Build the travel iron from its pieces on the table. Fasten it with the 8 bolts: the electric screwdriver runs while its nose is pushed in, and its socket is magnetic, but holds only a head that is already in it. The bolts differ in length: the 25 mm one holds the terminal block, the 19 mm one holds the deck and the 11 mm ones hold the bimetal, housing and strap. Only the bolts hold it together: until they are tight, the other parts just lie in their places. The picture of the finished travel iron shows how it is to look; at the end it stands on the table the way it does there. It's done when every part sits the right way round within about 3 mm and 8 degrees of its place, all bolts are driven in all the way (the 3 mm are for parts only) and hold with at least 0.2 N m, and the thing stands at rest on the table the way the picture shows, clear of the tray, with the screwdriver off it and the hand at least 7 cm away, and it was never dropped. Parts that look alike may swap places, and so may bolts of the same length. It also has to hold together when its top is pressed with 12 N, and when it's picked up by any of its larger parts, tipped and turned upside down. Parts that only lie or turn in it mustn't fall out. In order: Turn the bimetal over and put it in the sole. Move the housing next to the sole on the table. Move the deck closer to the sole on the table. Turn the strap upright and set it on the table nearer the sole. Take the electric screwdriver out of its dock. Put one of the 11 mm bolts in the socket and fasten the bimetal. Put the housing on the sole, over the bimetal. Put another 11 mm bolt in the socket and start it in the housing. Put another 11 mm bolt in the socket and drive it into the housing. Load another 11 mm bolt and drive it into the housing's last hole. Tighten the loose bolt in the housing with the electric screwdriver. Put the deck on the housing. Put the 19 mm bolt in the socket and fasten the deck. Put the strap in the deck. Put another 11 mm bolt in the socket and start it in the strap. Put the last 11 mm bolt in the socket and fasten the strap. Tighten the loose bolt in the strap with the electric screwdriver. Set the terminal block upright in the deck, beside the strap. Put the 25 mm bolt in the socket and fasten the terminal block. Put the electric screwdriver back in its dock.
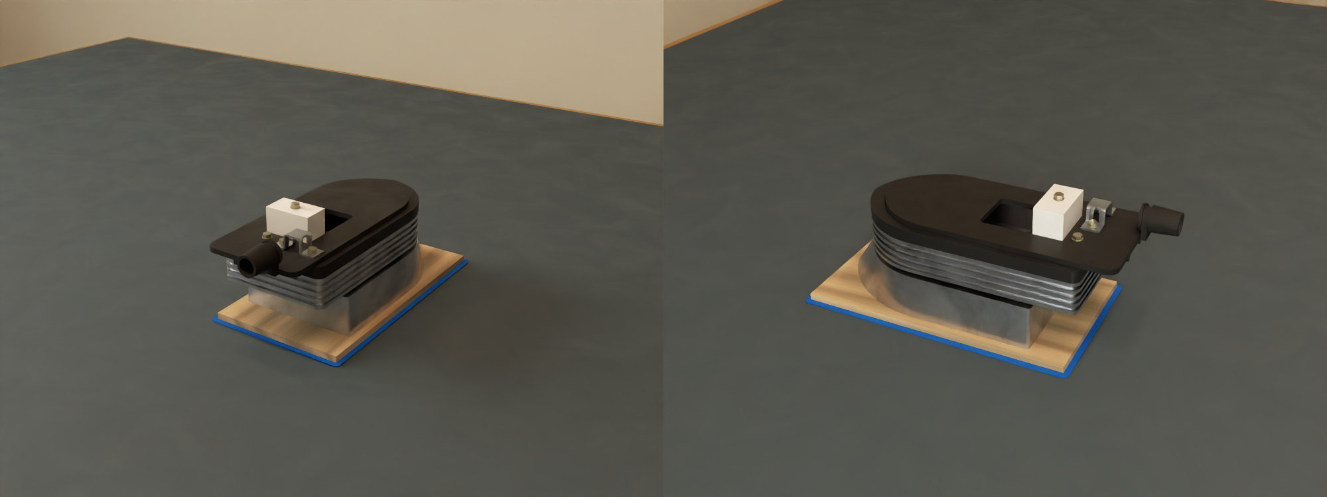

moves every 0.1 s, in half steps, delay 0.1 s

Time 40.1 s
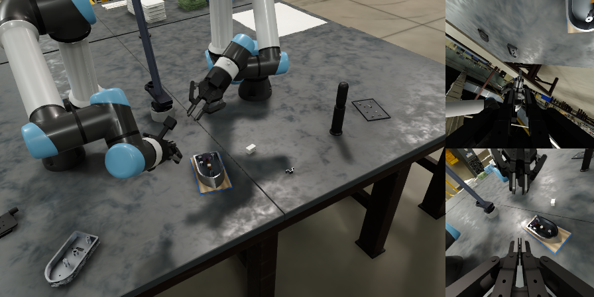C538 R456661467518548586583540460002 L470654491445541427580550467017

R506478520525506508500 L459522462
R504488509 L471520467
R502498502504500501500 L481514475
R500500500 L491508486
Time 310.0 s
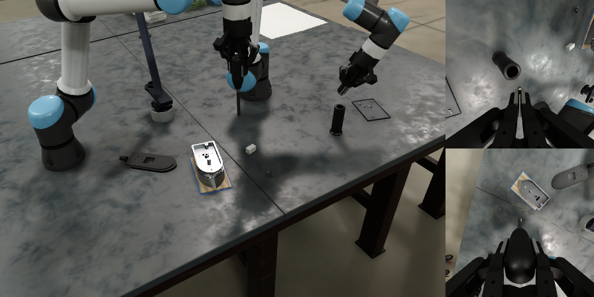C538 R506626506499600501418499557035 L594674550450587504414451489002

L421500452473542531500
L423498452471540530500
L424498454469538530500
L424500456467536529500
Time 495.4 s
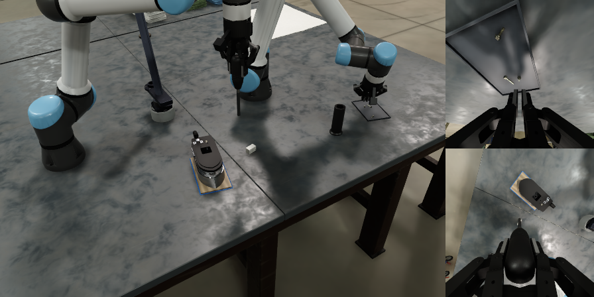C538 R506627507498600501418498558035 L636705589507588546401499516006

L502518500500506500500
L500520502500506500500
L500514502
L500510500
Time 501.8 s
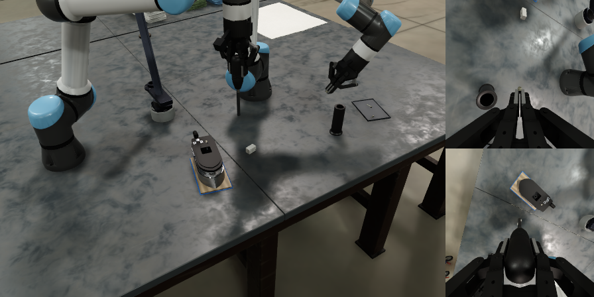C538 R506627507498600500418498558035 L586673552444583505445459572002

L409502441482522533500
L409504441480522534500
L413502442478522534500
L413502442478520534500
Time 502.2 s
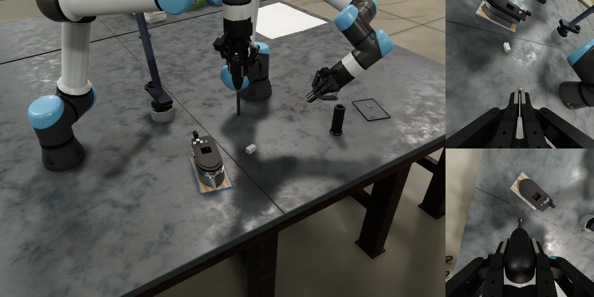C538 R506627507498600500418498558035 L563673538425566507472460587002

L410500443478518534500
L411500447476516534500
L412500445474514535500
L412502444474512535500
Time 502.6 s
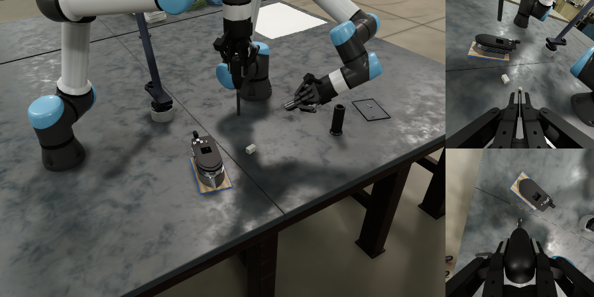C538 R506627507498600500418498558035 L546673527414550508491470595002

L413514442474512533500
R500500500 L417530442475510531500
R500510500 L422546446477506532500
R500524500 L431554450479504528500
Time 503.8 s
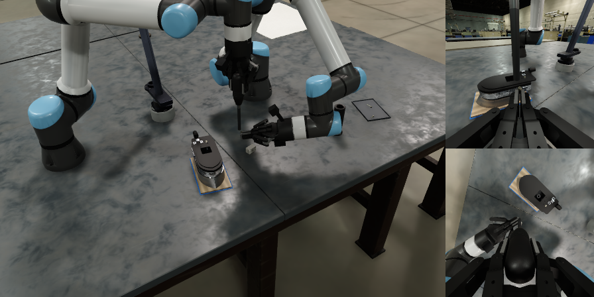C538 R506641507498600501418498558035 L510687508402518508508500600002

hold
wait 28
R503502503
R508510508
R508514508
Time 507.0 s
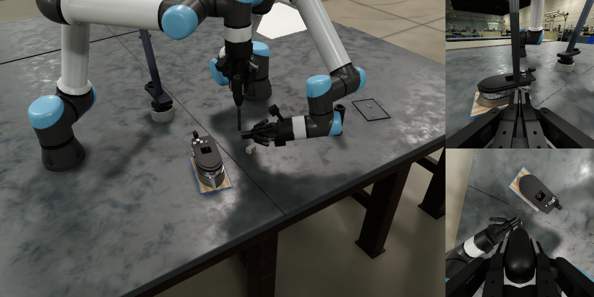C538 R506642507499600501418498558035 L510687508402518508508500600002

R505510503
R504504501 L500498500
R502502502
R499502504
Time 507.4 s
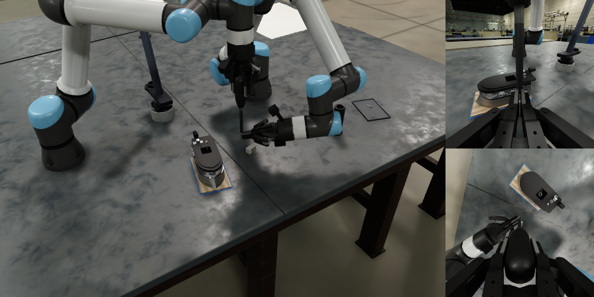C538 R508644508499600500418499558035 L510687508402518508508500600002

R497500505
R496500501
R496500499
R499500496502500500500
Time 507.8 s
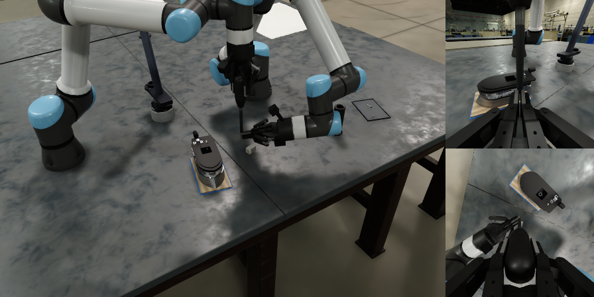C538 R507644508499600499418500558035 L510687508402518508508500600002

R501500494
R503500495
R505502497
R504502499498494500500
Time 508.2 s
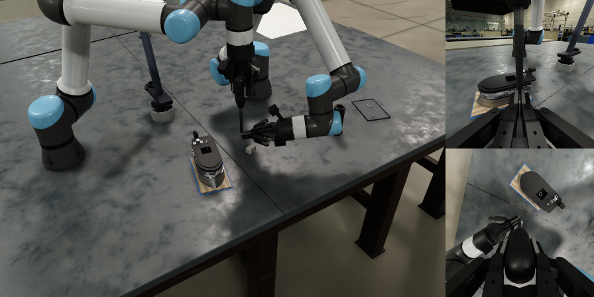C538 R507644507499600501418499558035 L510687508402518508508500600002

R503502503498484500500
R503500503498470498500
R501500504498452498500
R500500502500440498500
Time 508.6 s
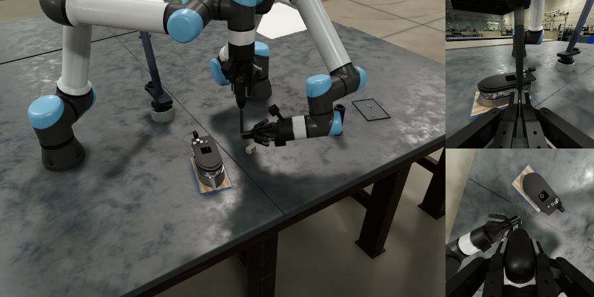C538 R508644508498600500412498547035 L510687508402518508508500600002

R498500500500436498500
R498500500500436498500
R500500500500438500500
R502500500500438500500
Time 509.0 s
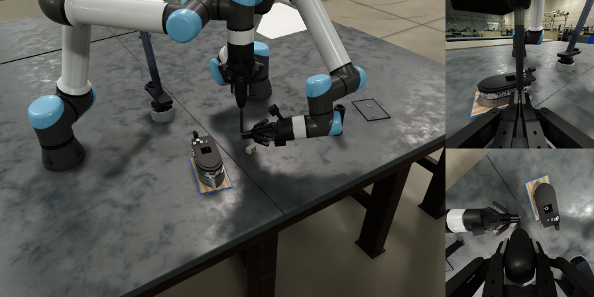C538 R508644508499600500400499501035 L510687508402518508508500600002

R500500500500436500500
R500500500500436500500
R500500500500438500500
R500500500500438500500
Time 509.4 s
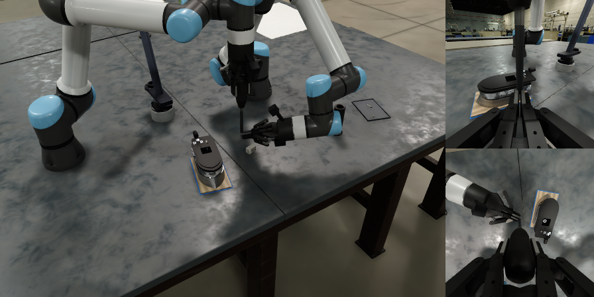C538 R508644508498600499411498455035 L510687508402518508508500600002

R500500500500444500500
R500500500500468500500
R500502500500500500500
R500502500500514500500
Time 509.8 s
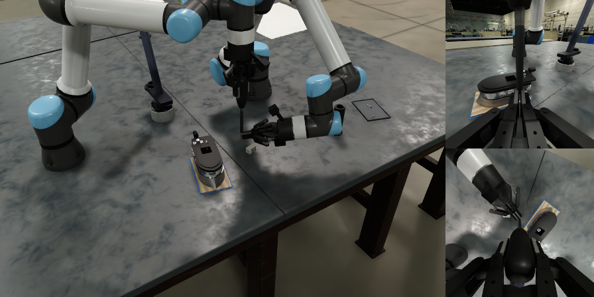C538 R508644508498600499434498425035 L510687508402518508508500600002

hold
R498500502
hold
hold
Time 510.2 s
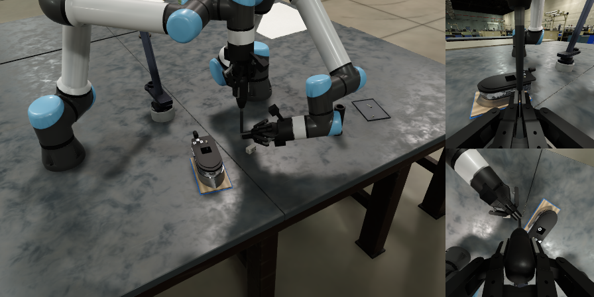C538 R508644508499600499430498429035 L510687508402518508508500600002

hold
hold
hold
hold
hold
R500500500
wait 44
L500500500500500500514
L500500500500500500510
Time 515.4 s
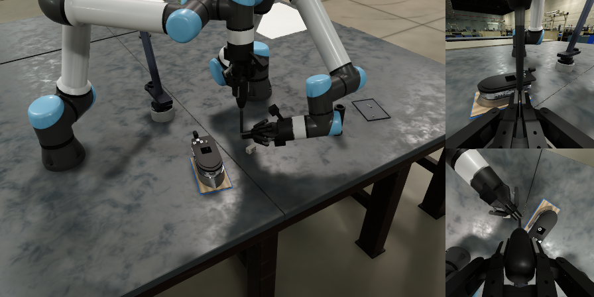C538 R508644508499600499430498429035 L510687508402518508508500600002

hold
hold
hold
hold
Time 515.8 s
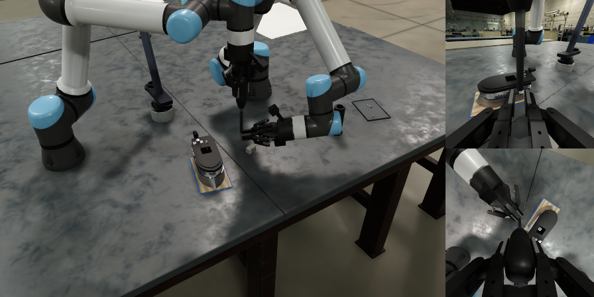C538 R508645508498600499430498429035 L510687508402518508508500600016

R500494500 L506500499
R500480502 L523496499
R491472502 L542492497498500500500
R474476506 L554488498496500499500
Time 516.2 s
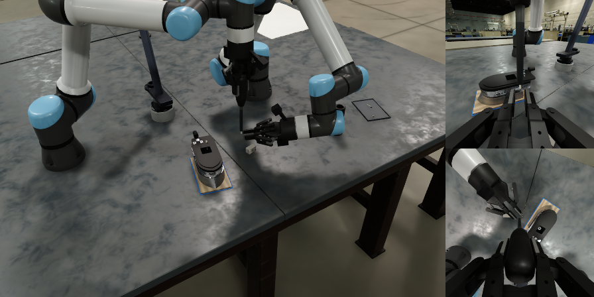C538 R507641508498600499430498429035 L515686508402518508508501600016

R453488510 L562478506490500498500
R434500512 L566460517479502493500
R423506516 L568450527468504489500
R414506518 L572448535458508485500
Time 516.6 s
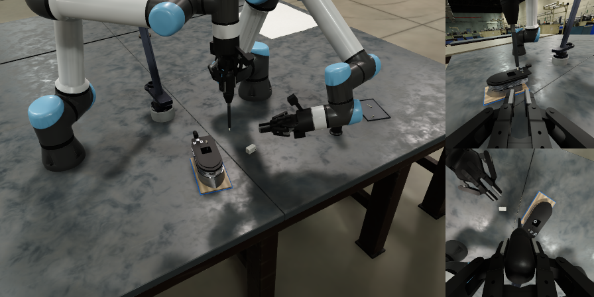C538 R493641511499600499430499429035 L529678511403524505509516598016

R412506519 L577454540451510483500
R418508517 L579470540447512480500
R433514514 L581486541448514478500
R455528508 L583496543448516478500
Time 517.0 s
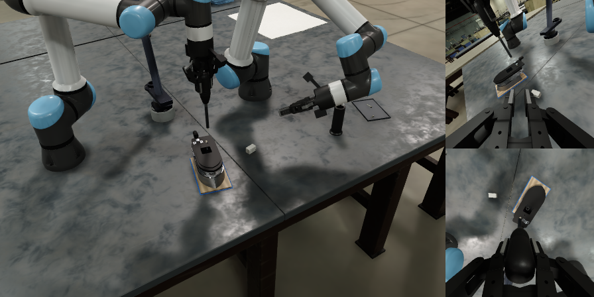C538 R476644515499600499429499429035 L547671520408540500522549584016

R474538505 L586500546448518478500
R489536502 L586502546450520477500
R498524500 L586502546450522475500
R500512498 L586506548451524473500
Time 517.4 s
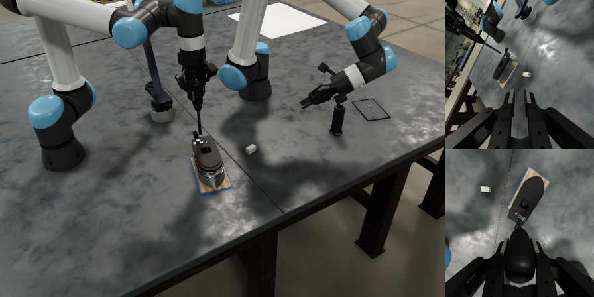C538 R472651515498600499429498429035 L563671528415552495539570560016

L585506550453524473500
L584504547453526471500
L582504545455528472500
L584504545458530470500
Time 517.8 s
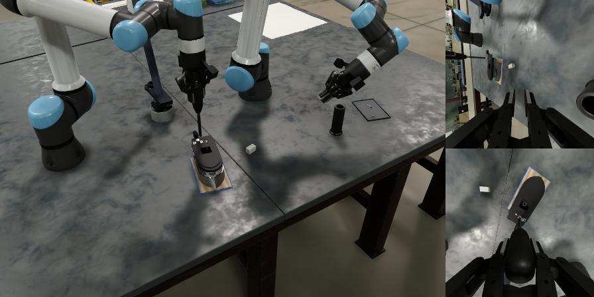C538 R472652515498600499429498429035 L582672539425565488562575524016

L588504546458530470500
L585502543460530469500
L583502543462532469500
L587504544462534467500
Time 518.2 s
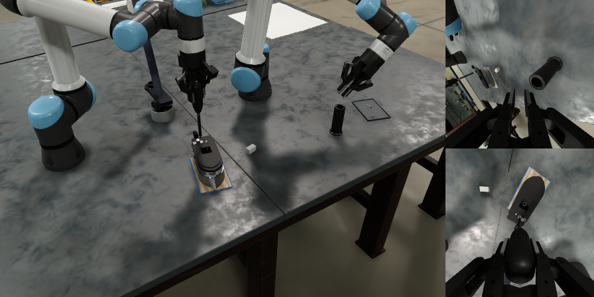C538 R472652515498600499430498429035 L601672549438576481578561486016

L587510544465534465500
L585524542467534466500
L583542541469534466484
L578560538472532467500
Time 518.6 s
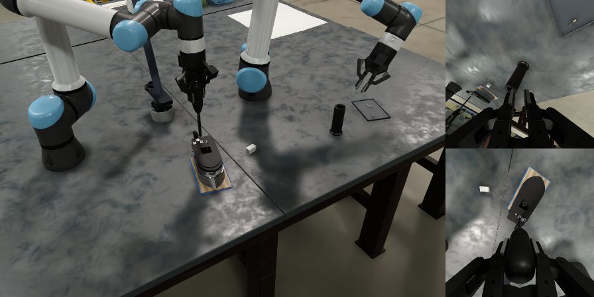C538 R472652515498600499429498429035 L619676559451583474582532452016

L570572534476528470500
L561580530481524473500
L548580523486520479508
L531574515491512484500
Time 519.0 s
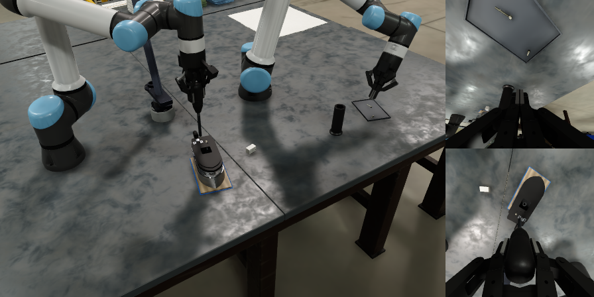C538 R472652515498600499430498429035 L634691566463587468573507433000

L517564506494506488500
L508550500
L502534498
L498516498
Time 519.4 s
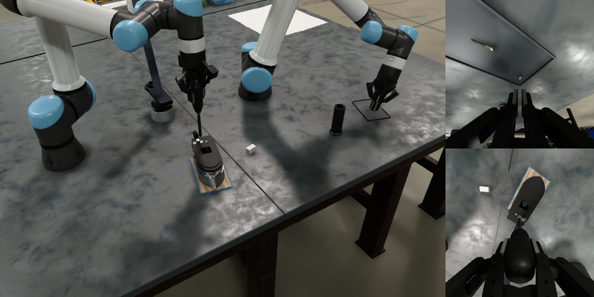C538 R472652515498600499430498429035 L638704568466588466570500429006

hold
hold
hold
hold
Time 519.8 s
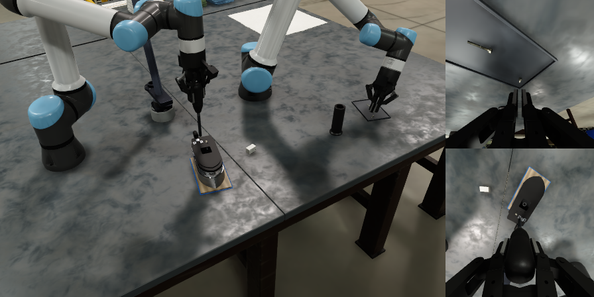C538 R472652515498600499430498429035 L637705567467588467571500429006

hold
hold
hold
hold
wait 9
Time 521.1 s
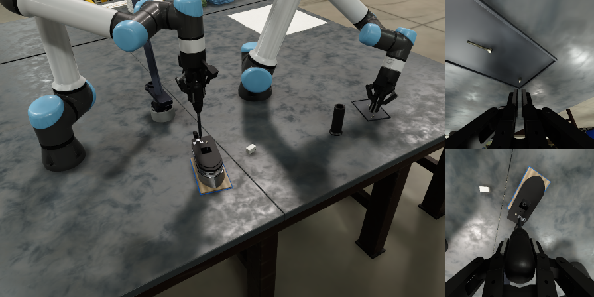C538 R472652515498600499430498429035 L637705567467588467571500429006

hold
hold
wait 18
R500502500
R500508500
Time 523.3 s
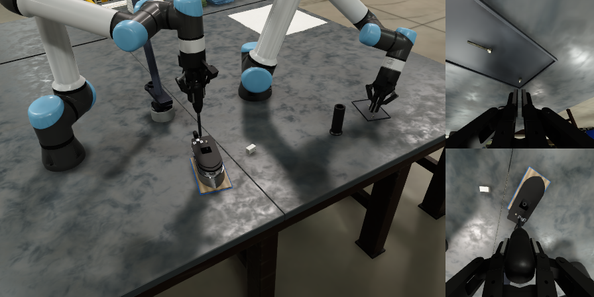C538 R472652515498600499430498429035 L637705567467588467571500429006

R500510500
R500508500
R500506500
R500506500
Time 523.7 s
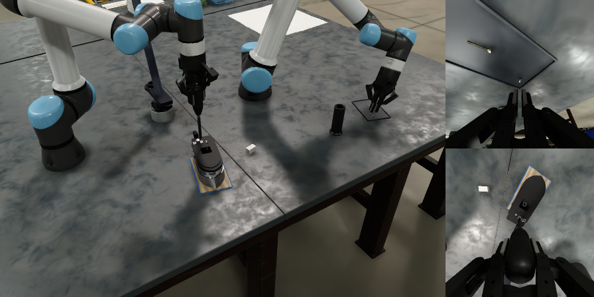C538 R472654515498600499430498429035 L637705567467588467571500429006

R500506500
R500506498
R500498500
R500498500
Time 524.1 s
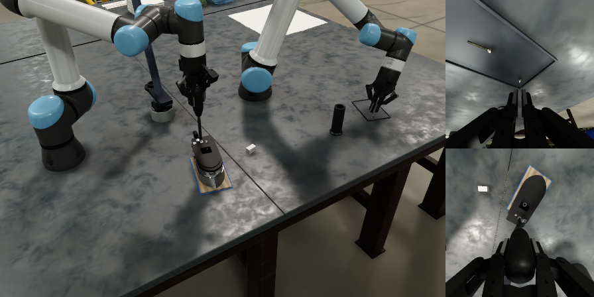C538 R472655515498600500430498429035 L637705567467588467571500429006

hold
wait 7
R500496498
hold
R500502500
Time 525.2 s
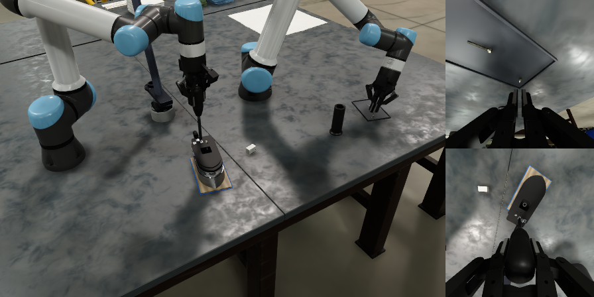C538 R472655515498600499430498429035 L637705567467588467571500429006

R500506502
R500508502
R502506500
R500506498
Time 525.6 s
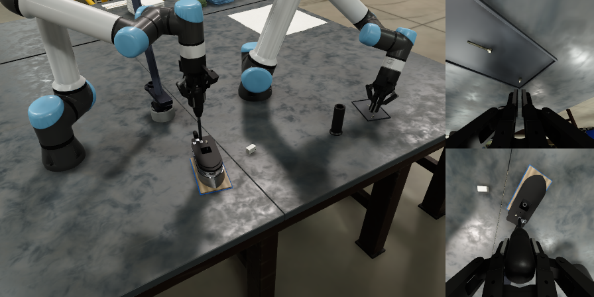C538 R472656515498600499430498429035 L637705567467588467571500429006

R500498500
hold
hold
hold
